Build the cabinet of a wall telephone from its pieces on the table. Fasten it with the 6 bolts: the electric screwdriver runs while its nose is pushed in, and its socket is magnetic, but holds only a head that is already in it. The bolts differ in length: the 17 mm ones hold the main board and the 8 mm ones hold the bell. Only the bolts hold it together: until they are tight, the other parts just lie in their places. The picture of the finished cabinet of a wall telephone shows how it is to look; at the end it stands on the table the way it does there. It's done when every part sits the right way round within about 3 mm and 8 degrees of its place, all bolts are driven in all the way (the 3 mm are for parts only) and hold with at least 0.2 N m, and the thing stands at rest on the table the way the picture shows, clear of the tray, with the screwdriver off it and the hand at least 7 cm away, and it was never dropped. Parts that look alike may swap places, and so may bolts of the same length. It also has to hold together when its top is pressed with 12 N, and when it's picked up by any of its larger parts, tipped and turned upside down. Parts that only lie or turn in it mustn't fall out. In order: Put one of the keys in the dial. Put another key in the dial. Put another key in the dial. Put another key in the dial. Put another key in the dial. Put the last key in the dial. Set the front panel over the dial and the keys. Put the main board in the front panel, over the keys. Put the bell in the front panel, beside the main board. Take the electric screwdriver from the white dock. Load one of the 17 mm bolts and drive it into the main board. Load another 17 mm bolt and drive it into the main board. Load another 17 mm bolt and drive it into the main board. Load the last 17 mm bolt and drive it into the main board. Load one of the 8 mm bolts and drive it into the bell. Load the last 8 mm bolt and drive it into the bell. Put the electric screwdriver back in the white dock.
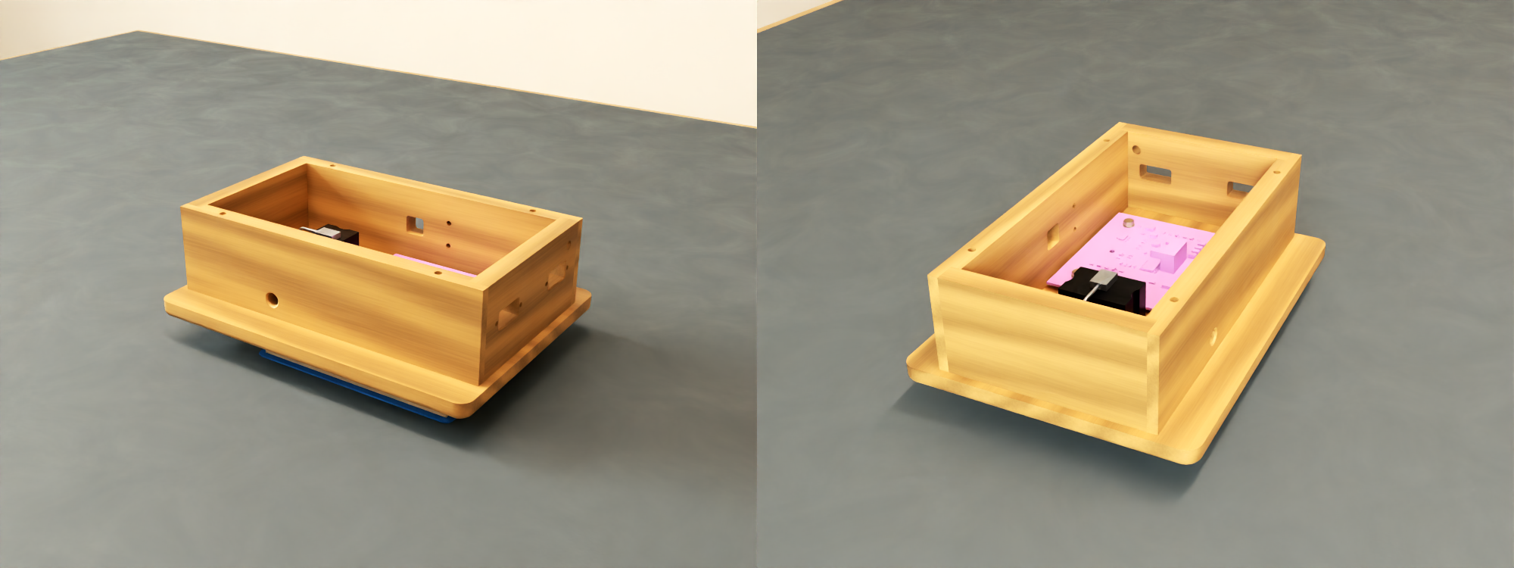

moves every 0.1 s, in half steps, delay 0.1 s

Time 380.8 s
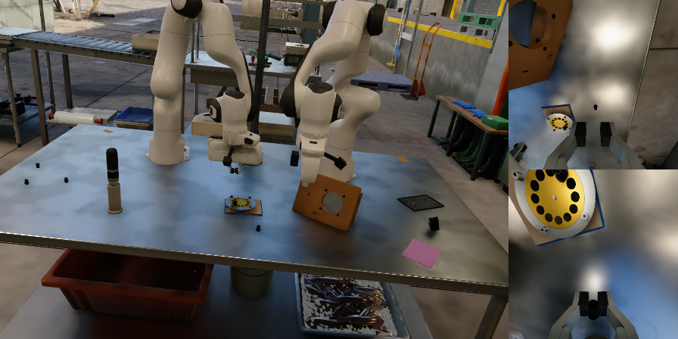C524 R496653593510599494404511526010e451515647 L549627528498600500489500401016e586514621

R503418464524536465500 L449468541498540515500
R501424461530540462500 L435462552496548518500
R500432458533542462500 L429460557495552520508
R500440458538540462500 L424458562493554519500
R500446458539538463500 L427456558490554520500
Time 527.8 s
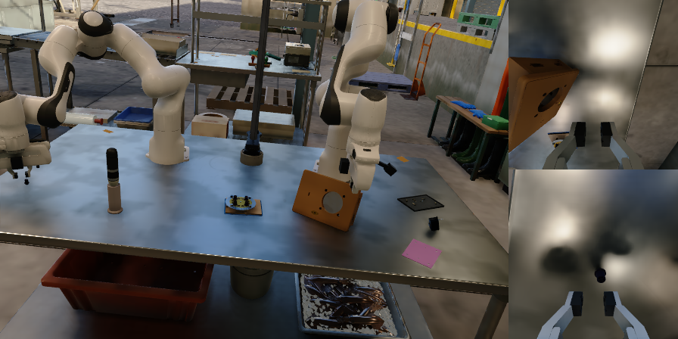C524 R312665573501600504589497545024e348554666 L586629524500600501495501400017e596513622

R505514510496480500500
R503520507497490501500
R502522504
R502516501500500500500
R499512502
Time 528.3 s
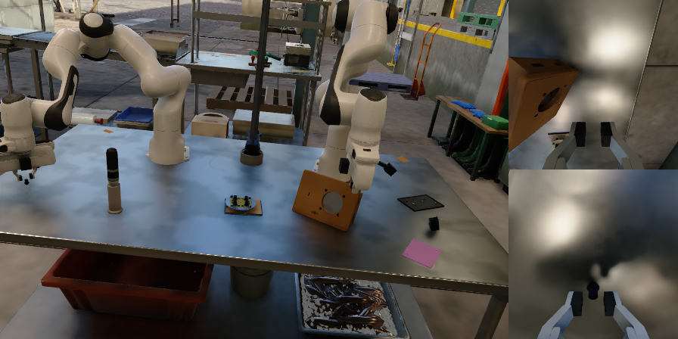C524 R313669576500600500580500560024e347556670 L586629524500600501495501400017e596513622

hold
hold
R498500499
hold
hold
hold
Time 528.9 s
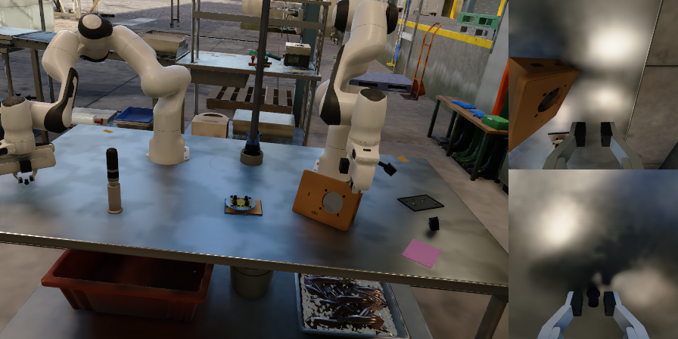C524 R313671576500600500580500560024e347557670 L586629524500600501495501400017e596513622

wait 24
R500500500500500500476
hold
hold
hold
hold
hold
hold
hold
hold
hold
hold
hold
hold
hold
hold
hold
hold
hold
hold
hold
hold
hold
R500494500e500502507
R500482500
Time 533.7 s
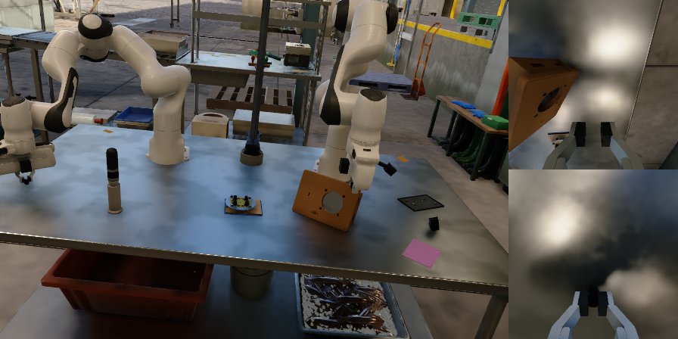C524 R313671576500600500580500560010e347557670 L586629524500600501495501400017e596513622

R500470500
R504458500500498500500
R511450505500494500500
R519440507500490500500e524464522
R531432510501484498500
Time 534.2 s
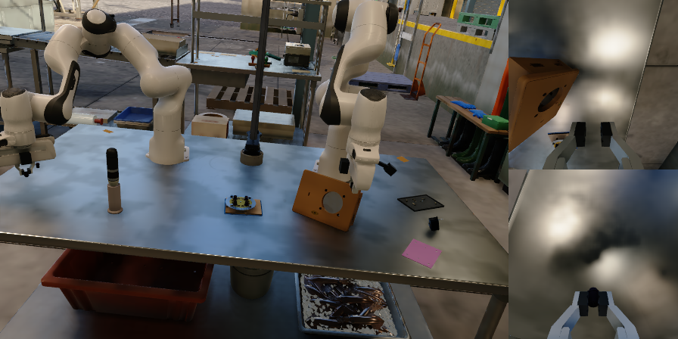C524 R314662576500600500579500561011e350551672 L586629524500600501495501400017e596513622

R542428512501478498500
R551426513501472498500e542456535
R561426516501468498500
R565424517501464498500
R566422515501460498500e545474549
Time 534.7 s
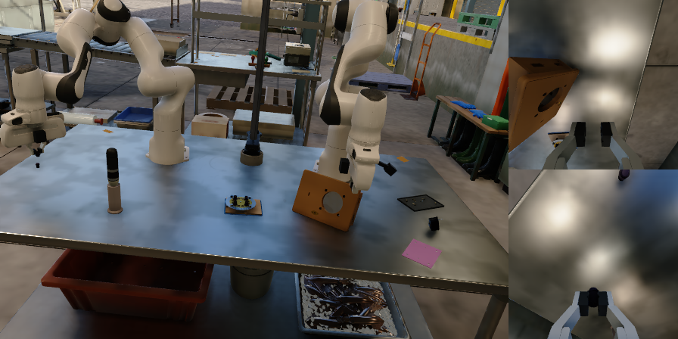C524 R326642580500600500563500577010e361539681 L586629524500600501495501400017e596513622

R569424510501458498500
R575428504499454497500
R579432497501450498500
R578432492501448498500
R580438484501446498500
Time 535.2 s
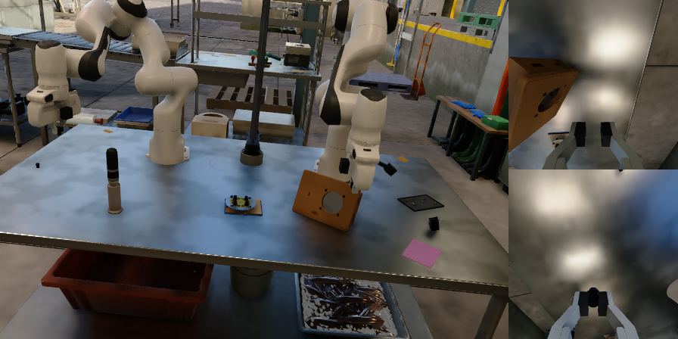C524 R346622582499600500526500596010e371535693 L586629524500600501495501400017e596513622

R583446476501444498500
R590454473501444498500
R595460472501444498500
R598470471501446498500
R598478471501448498500e476502466
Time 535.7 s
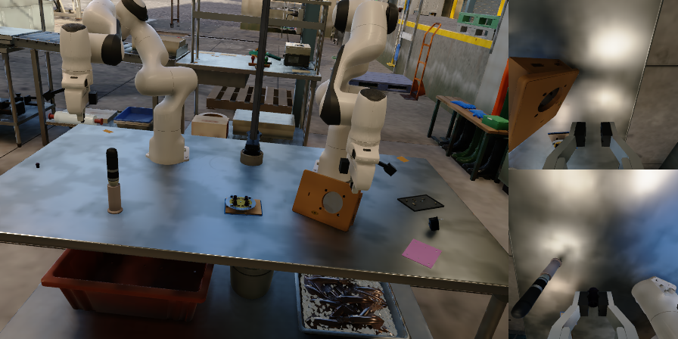C524 R369608576499600500475500597010e368539695 L586629524501600501495501400017e596513622

R597484473499450497500
R597490475501450498500
R602496479500452500500e480494448
R607498479500454500500
R607498483500454500500
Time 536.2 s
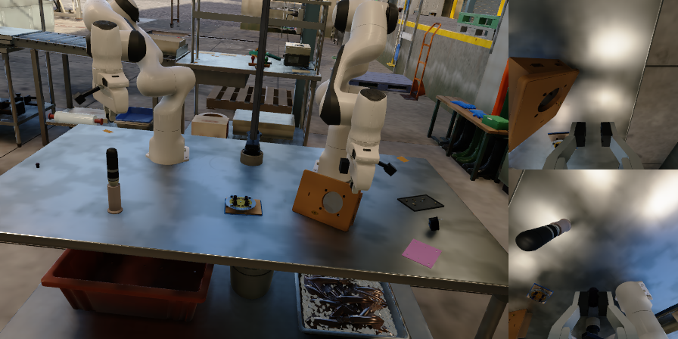C524 R396605569499600501433499574010e362539683 L586629524501600501495501400017e596513622

R606498488501454498500e489490437
R605500490499454497500
R604504491499454497500
R603510493500454500500e507484427
R603514493500454500500
